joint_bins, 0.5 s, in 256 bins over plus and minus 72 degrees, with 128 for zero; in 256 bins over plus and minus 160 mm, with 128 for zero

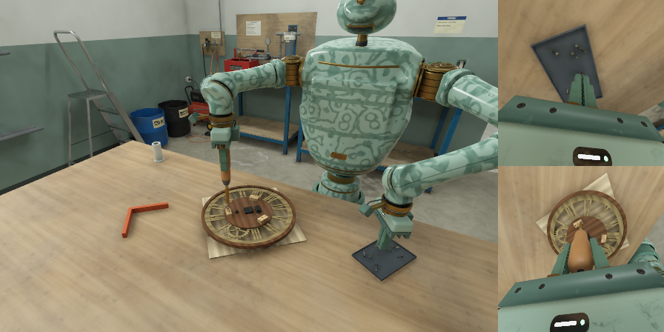R joints 92 41 -76 87 127 -123 -29, 555 -246 214, -1 0 -100, -89 -45 1, 35. L joints 94 43 -113 105 -123 76 -17, 461 208 33, 1 -1 -100, -87 -49 -1, 2. Torso joints 287. Base. Camera 1099 160 578, -75 -45 -49, -51 86 -1

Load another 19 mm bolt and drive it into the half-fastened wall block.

137 118 123 128 136 125 141 56 116 145 146 135 142 94 119 0 128 128 128 128
